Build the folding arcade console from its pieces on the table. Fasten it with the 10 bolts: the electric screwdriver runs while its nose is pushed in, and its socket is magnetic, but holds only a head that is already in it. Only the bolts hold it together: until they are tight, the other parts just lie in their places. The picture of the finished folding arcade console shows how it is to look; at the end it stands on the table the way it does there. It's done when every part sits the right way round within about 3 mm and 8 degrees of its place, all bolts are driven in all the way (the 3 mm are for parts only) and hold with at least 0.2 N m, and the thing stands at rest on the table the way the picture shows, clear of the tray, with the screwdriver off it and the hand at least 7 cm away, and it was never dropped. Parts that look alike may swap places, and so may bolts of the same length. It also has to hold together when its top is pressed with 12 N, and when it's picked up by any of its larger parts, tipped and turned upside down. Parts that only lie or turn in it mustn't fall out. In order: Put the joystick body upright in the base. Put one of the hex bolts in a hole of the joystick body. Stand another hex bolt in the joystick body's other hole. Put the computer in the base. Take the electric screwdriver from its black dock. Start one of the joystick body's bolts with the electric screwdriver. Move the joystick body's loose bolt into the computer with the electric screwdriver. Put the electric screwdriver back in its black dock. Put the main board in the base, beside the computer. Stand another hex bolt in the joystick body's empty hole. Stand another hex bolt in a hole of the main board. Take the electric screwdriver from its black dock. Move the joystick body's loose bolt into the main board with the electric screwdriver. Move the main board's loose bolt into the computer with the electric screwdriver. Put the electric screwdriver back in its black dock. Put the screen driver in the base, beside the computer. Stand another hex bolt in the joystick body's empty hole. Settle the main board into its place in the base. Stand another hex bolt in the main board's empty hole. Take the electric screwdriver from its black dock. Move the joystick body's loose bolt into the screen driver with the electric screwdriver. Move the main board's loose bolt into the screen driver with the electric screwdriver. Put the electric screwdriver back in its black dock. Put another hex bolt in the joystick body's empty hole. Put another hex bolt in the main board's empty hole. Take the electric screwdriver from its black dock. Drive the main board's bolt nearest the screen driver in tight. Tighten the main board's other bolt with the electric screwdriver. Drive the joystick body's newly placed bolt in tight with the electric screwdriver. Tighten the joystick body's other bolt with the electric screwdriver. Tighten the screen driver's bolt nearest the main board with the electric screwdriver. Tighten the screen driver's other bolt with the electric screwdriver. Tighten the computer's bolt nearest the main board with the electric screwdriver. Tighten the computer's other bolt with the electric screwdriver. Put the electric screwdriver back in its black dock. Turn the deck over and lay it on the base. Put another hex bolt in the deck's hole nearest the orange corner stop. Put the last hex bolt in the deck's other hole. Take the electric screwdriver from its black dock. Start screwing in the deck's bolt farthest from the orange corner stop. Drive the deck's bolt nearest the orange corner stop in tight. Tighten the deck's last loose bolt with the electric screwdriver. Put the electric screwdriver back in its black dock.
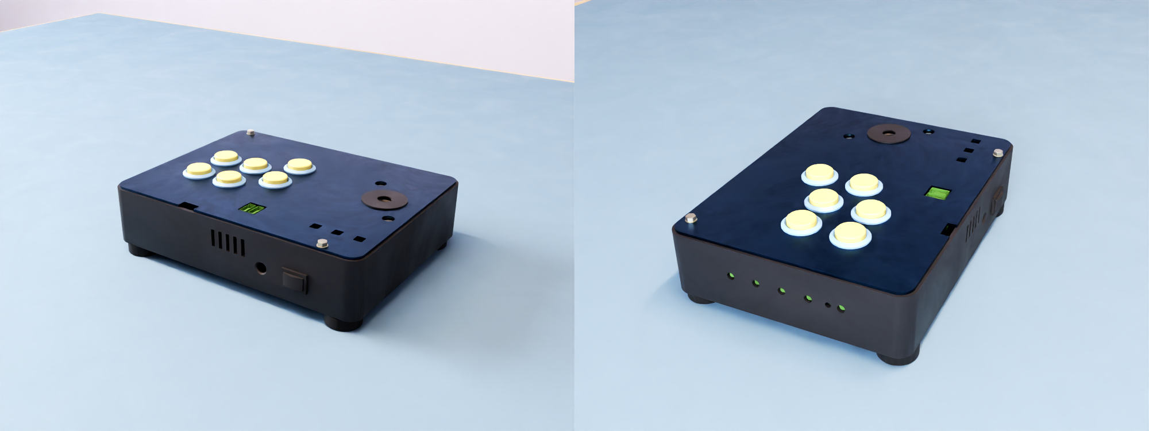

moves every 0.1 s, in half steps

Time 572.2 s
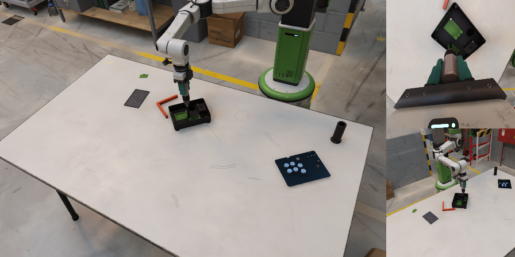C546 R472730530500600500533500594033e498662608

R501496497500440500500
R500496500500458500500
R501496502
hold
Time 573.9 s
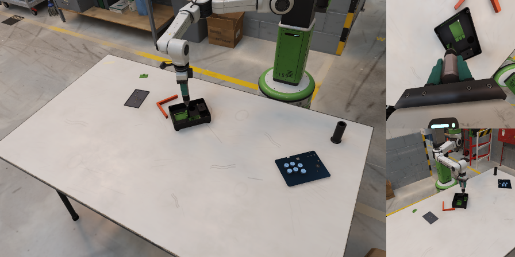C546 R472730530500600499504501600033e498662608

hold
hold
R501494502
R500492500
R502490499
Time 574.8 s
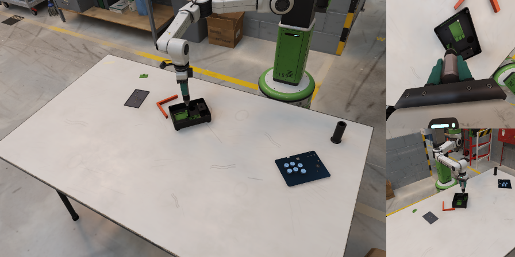C546 R472729530500600500504500600033e498662608

hold
hold
hold
hold
hold
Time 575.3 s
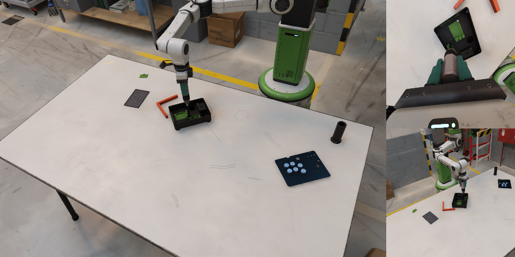C546 R472728530500600500504500600033e498662608

hold
hold
hold
hold
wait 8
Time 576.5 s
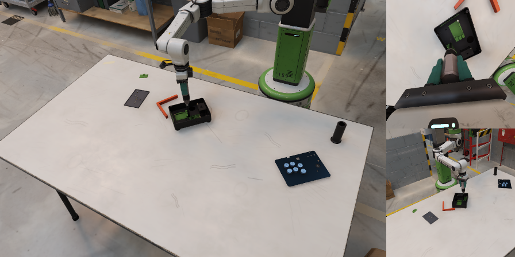C546 R472729530500600500504500600033e498662608

hold
hold
hold
hold
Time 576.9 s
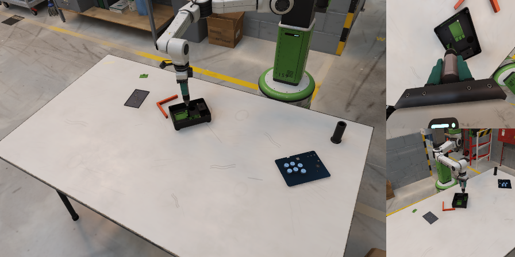C546 R472729530500600500504500600033e498662608

hold
hold
hold
hold
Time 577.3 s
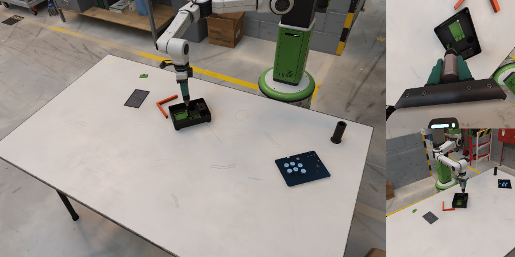C546 R472729530500600500504500600033e498662608

hold
hold
hold
hold
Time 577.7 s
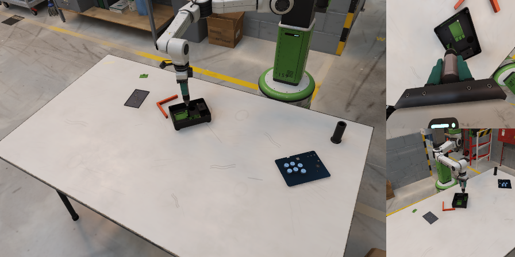C546 R472729530500600500504500600033e498662608

hold
hold
hold
hold
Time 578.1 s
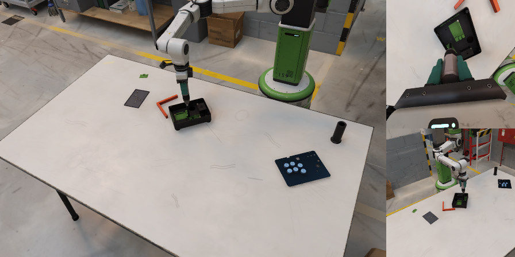C546 R472729530500600500504500600033e498662608

hold
hold
hold
hold
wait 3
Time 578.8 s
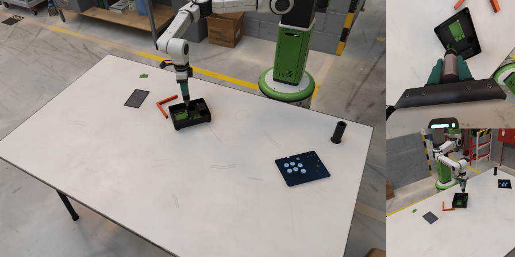C546 R472729530500600500504500600033e498662608

hold
hold
hold
hold
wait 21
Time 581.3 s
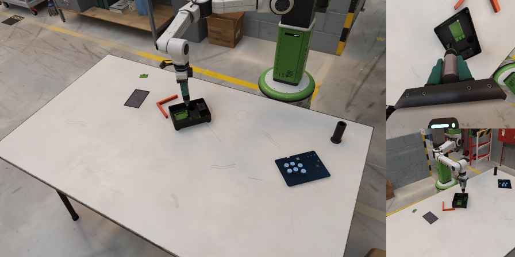C546 R472729530500600500504500600033e498662608

hold
hold
hold
hold
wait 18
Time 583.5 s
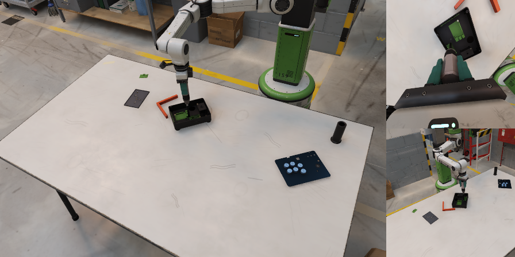C546 R472729530500600500504500600033e498662608

hold
hold
hold
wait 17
R501498502
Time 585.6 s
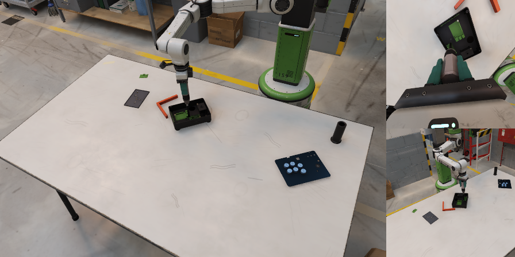C546 R472729530500600500504500600033e498662608

hold
R503498501
R502498499
hold
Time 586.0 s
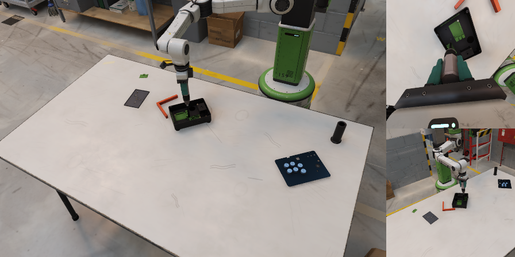C546 R472729530500600500504500600033e498662608

R500498500
R501498502
R503498501
R502498499
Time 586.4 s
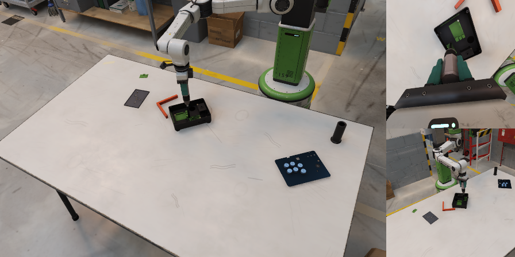C546 R472729530500600499504501600033e498662608

R500498500
hold
hold
hold
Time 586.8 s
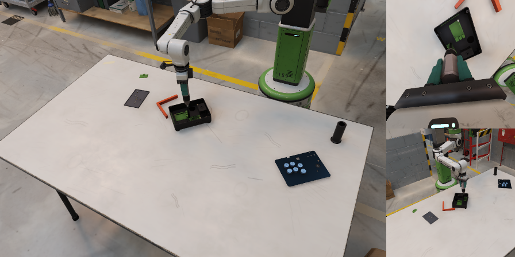C546 R472730530500600499504501600033e498662608

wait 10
R501496502500496500500
R501496502500488500500
R500496500500480500500
R500496500502476499500
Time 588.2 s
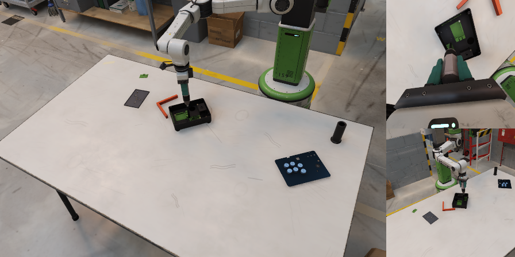C546 R472730530500600499496501600033e498662608

R500496500502470499500
R503496501500466500500
R503496501500462500500
R501496502502462499500
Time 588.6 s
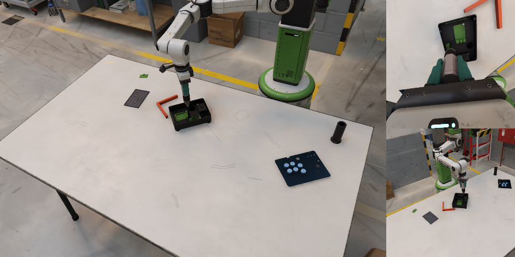C546 R472729530500600499472501596033e498662608

R500498500502464499500
R500496500500464500500
R501496502500462500500
R501496502500462500500
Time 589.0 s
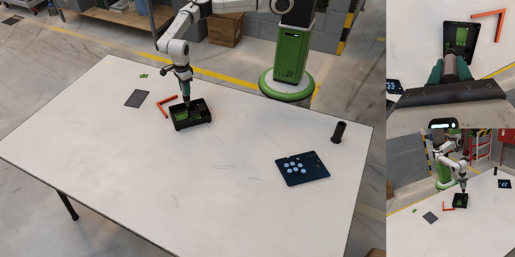C546 R472730530501600499446501584033e498662608

R500496500500462500500
R500496500502462499500
R500496500502464499500
R501496502500464500500
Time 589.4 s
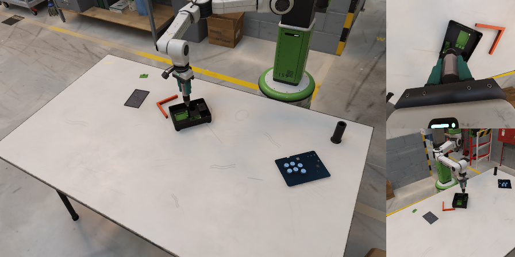C546 R472730529501600500425501566033e498662607

R501498502500464500500
R500498500500462500500
R502496499503462501500e501506497
R500496500502464499500
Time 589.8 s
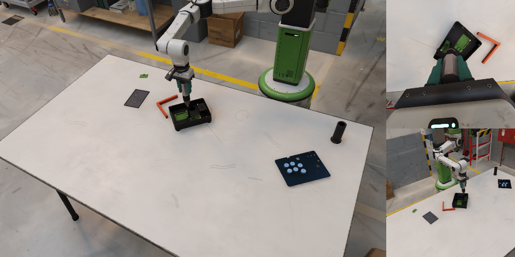C546 R472729529501600500410501543033e498663607

R501496502500464500500
R501498502500462500500
R500496500500462500500
R500496500502464499500
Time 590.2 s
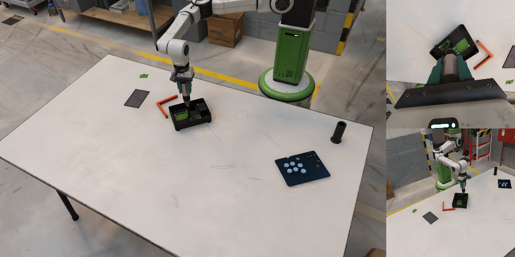C546 R472730529501600500401501516033e498663608

R502496499501464502500
R501496502501462502500
R498496501500462500500
R498496501502464499500
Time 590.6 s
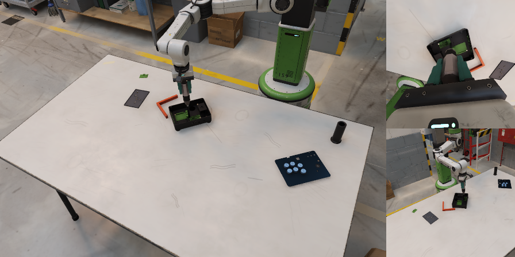C546 R472730529501600500401501489033e498663607

R500496500500464500500
R503496501501462502500
R503496501500462500500
R501496502500462500500
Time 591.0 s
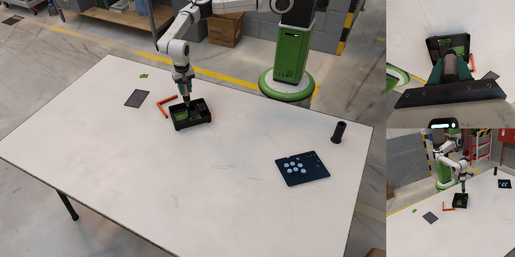C546 R473730529500600500408500462033e498663607

R501496502500464500500
R503496501502464499500
R503496501503462501500
R501496502500462500500
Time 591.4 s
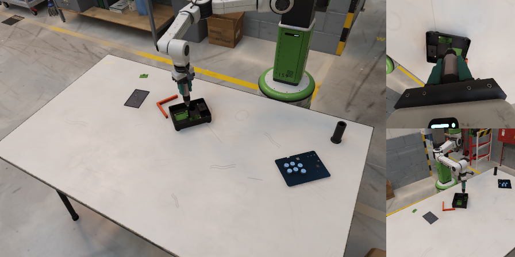C546 R473730529500600500422500438033e498663607

R501496502500466500500
R500496500502470499500
R500496500503476501500
R501496502500484500500
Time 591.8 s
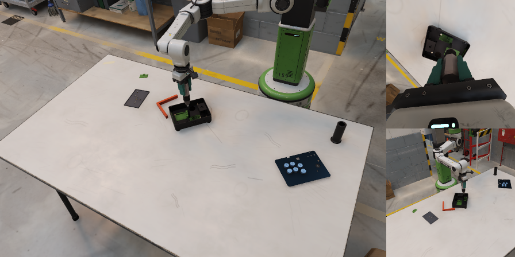C546 R473730529500600501438501422033e498663607

R501496502500492500500
hold
hold
hold
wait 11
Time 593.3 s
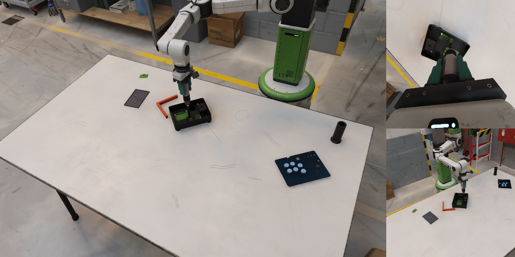C546 R473730529500600500441500420033e498663607

hold
hold
hold
hold
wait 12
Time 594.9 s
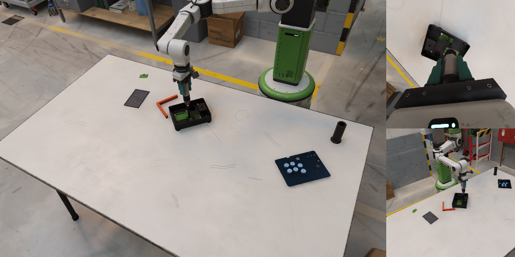C546 R473730529500600500441500420033e498663607

hold
hold
hold
hold
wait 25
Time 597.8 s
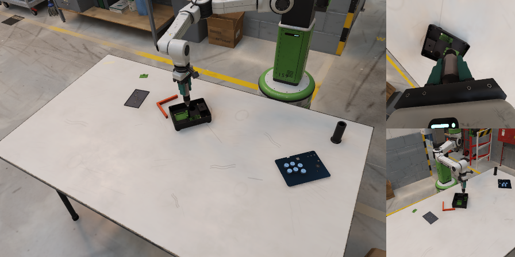C546 R473730529500600500441500420033e498663607

hold
hold
hold
hold
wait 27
